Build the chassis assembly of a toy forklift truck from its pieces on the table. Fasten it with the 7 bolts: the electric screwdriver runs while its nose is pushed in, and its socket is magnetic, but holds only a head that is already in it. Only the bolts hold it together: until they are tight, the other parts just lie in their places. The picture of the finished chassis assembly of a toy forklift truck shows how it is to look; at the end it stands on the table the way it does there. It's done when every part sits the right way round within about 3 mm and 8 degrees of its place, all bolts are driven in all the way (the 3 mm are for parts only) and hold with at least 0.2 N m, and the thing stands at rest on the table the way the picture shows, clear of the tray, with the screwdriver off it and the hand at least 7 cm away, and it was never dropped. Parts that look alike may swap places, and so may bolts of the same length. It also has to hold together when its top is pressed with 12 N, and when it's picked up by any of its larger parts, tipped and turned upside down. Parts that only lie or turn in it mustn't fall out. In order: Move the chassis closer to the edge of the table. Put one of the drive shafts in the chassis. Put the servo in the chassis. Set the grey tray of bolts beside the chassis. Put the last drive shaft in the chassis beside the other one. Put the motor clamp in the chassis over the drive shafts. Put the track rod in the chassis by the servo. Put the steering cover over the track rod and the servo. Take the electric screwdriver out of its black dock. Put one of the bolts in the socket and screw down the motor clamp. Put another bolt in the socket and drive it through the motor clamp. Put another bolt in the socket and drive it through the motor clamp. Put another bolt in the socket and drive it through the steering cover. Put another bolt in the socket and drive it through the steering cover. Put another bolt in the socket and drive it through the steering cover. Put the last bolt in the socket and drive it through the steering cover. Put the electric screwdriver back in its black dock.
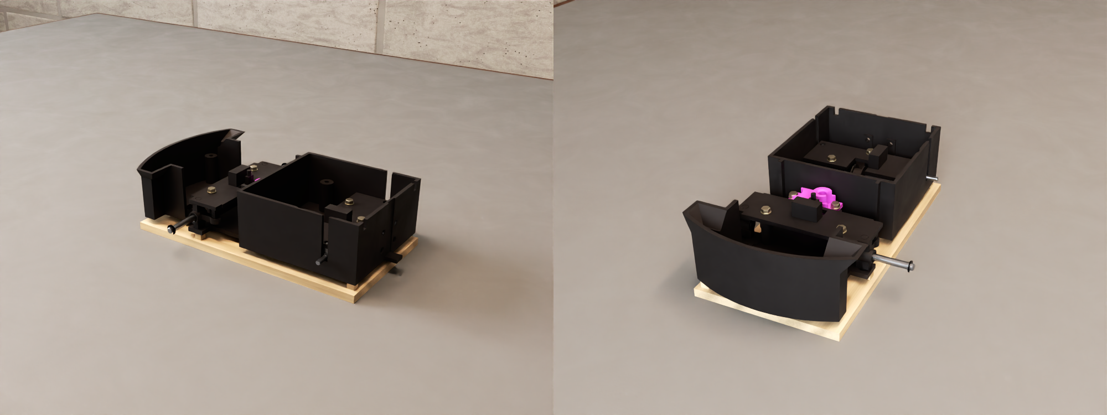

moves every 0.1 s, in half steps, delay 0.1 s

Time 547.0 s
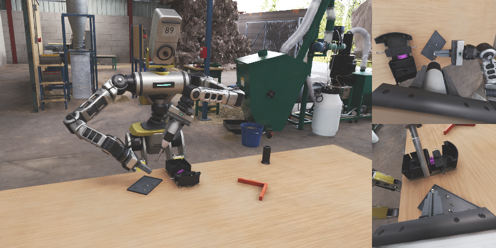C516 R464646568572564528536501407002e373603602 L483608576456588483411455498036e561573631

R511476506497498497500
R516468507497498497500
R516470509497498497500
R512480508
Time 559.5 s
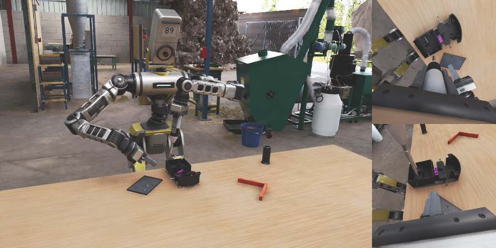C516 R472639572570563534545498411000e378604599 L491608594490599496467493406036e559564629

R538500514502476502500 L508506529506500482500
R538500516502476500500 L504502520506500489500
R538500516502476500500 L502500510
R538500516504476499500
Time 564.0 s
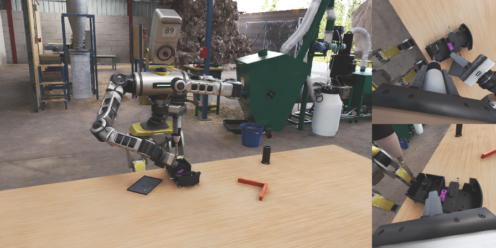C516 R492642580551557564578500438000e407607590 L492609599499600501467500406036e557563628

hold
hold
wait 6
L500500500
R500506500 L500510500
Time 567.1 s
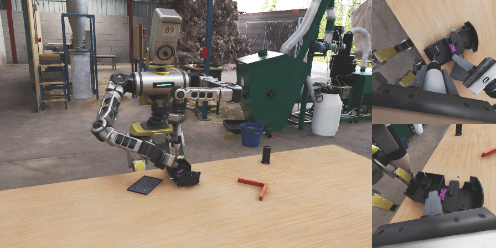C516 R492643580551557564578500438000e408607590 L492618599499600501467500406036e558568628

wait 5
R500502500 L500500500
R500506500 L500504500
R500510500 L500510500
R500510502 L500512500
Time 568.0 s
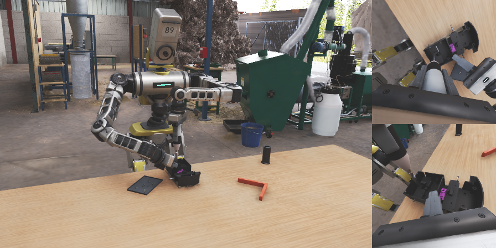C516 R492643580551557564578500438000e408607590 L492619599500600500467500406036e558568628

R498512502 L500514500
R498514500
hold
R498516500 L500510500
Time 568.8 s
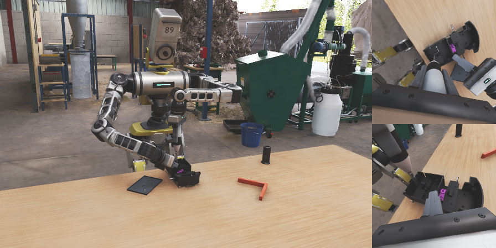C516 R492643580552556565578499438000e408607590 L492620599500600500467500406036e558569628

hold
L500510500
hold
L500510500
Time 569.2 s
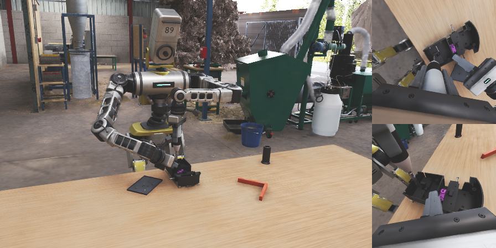C516 R492643580552556565578499438000e408607590 L492620599500600500467500406036e558569628

hold
L500512500
R496518501
hold
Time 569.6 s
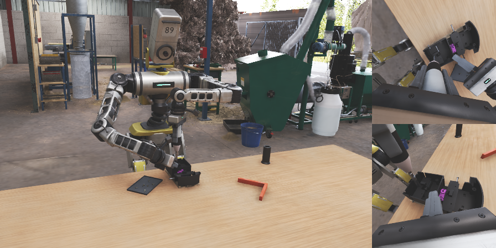C516 R492643580552556565578499438000e408607590 L492620599500600500467500406036e558569628

hold
hold
R498516500 L500512500
hold
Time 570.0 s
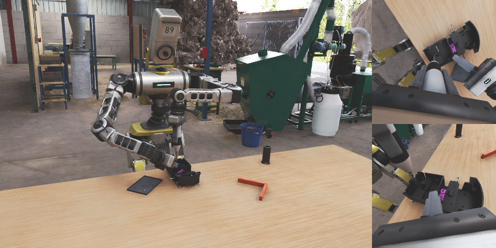C516 R492643580552556565578499438000e408607590 L492621599500600500467500406036e558569628

hold
R496518501
L500512500
R496516501
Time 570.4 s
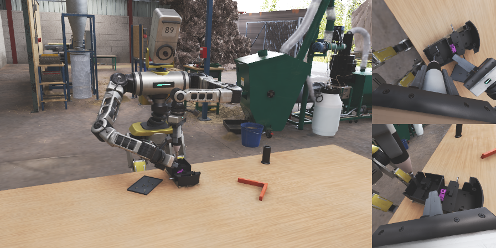C516 R492643580552556565578499438000e408607590 L492621599500600500467500406036e558569628

L500512500
hold
R498518500 L500514500
hold
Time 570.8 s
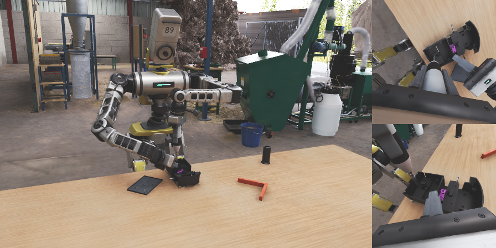C516 R492643580552556565578499438000e408607590 L492621599500600500467500406036e558569628

hold
hold
R496516501
hold
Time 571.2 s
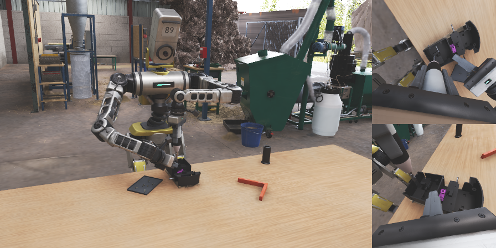C516 R492643580552556565578499438000e408607590 L492621599500600500467500406036e558569628

hold
hold
hold
hold
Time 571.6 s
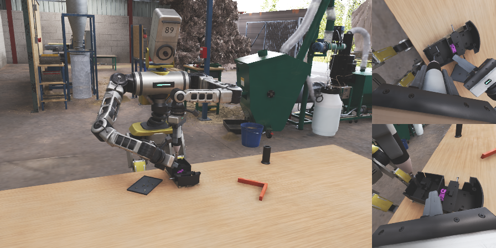C516 R492643580552556564578499438000e408607590 L492621599500600500467500406036e558569628

hold
hold
hold
Re497496497 Le500518502
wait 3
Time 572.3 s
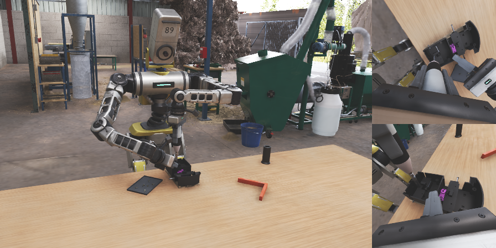C516 R492643580552556565578499438000e408606589 L492621599500600500467500406036e557571629

hold
hold
hold
hold
hold
hold
hold
hold
hold
hold
hold
hold
hold
hold
hold
hold
hold
R498518500
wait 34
L500508500
L502498500
L500486500
L500474500
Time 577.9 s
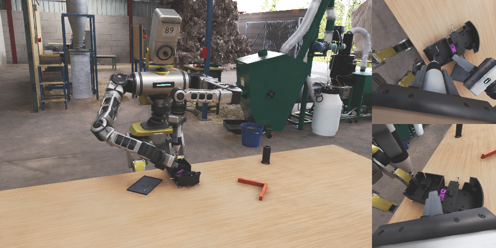C516 R492643580552555565578499438000e408606589 L492619599500600500467500406036e558570629

L498460498
R496518501 L498452498
R493512497 L500450500
R486494491 L500458500
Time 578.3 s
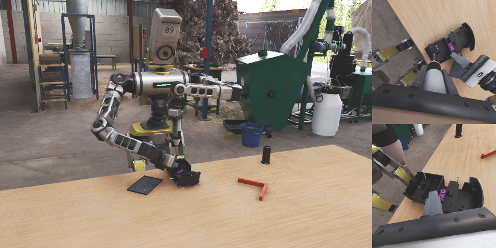C516 R492643580552556565578499438000e408606589 L492610599499600500467500406036e557565628

R480480484500504510514 L500470500
R477474480507516525509 L500484500
R475486481515530540500
R476498483516538548500
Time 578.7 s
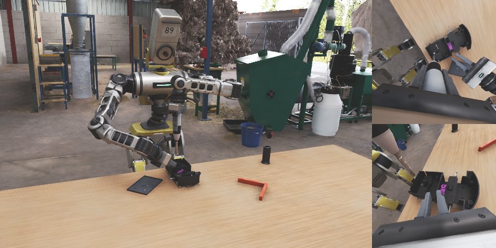C516 R486640575548563561565521427008e404602587 L492606599499600501467500406036e557563628

R476504485517542552500
R474504483517546552500
R474504485515546550500 L500498498498504500500
R474504483514548548500 L498496490497516505500
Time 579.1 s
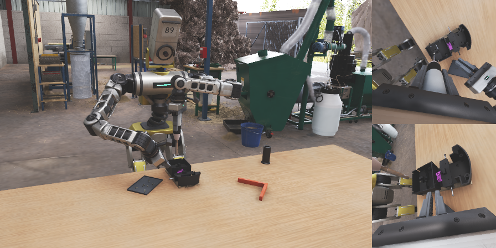C516 R481640572542573554524548416008e400598585 L492606598499600500464499407036e557563628

R474504483514550546500 L498494480494530511500
R474504483512552547500 L497490468489546517500
R476504485510554545500 L496486460486558519500
R476504485509556543500 L493484457482564520500
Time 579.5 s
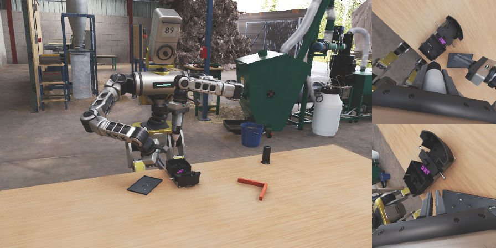C516 R476641569535582546479555419008e397594584 L491605592487599495438488423036e560565630

R474506485509558541500 L491486457478564519500
R474504485506558540500 L491484459474564520500
R476502483506560536500 L492484461473562518500
R476502483503560534500 L494484462470556515500
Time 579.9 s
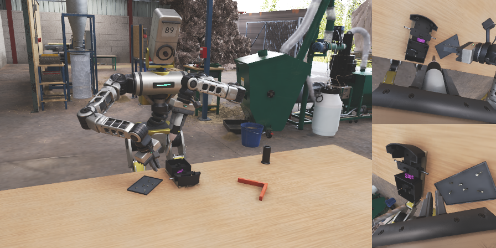C516 R471642565528589536432545443008e394590584 L489602583468594488413466464036e562569631

R473502481503562534500 L495486468472548512500
R474504483503562532500 L497488476477536509500
R472504485500564531500 L496492482485524505500
R472502485498564529500 L498496492493512504500
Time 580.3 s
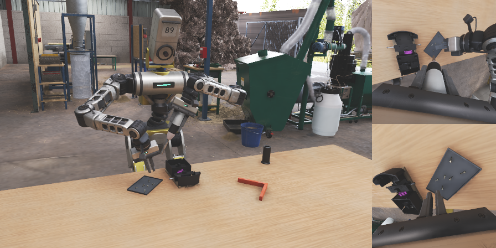C516 R464643561519595524403522489008e391588583 L488599577457589483410456497036e563572632

R474502483496564528500
R476502483495566524500 L500498502500500500500
R474502483492566522500 L500498500
R474504483492566520500
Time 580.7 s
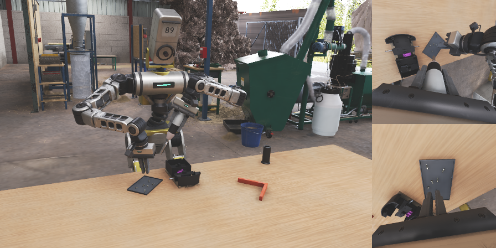C516 R459643557512598513405507531008e389586584 L488599577457589483410456498036e563572633

R474506483492564518500
R474510485491560516500
R479516488490552512500
R486524491491538508500
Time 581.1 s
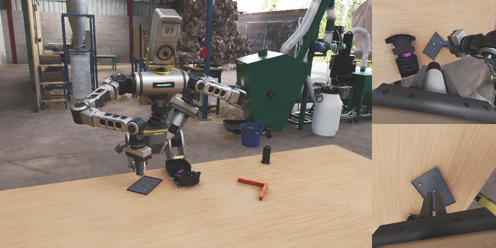C516 R454645554503600503428500569008e387586584 L488599577457589483410456498036e563572632

R493524495495522505500
R498516498498510502500
hold
hold
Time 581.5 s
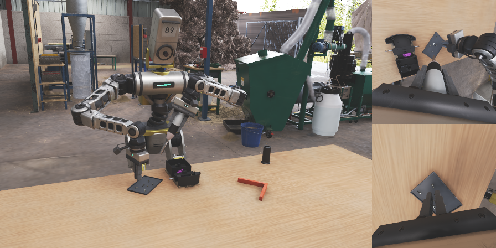C516 R453649553501600501435500576008e387587585 L488599577457589483410456498036e563572632

hold
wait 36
R500514500500496500500
R502530500500494502500
R502536502498494502500
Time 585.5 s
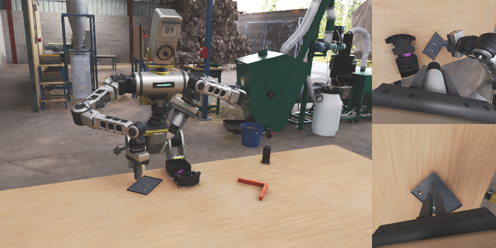C516 R453651553501600501434500575008e388589585 L488599577457589483410456498036e563572633

R500532500498496502500
R500526500
R500522500
R500514500
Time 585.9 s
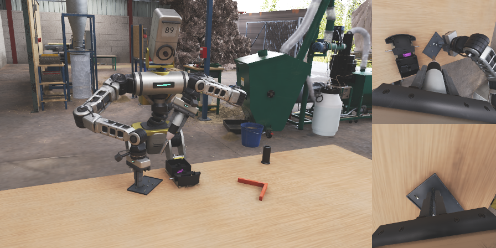C516 R453657553500600500432500573008e390591585 L488599577457589483410456498036e563572633

R500504500500498500492
hold
hold
hold
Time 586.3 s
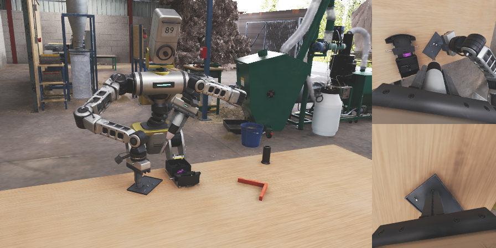C516 R453658553500600500431500573002e390591585 L488599577457589483410456498036e563572633

hold
hold
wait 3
Re499516506
hold
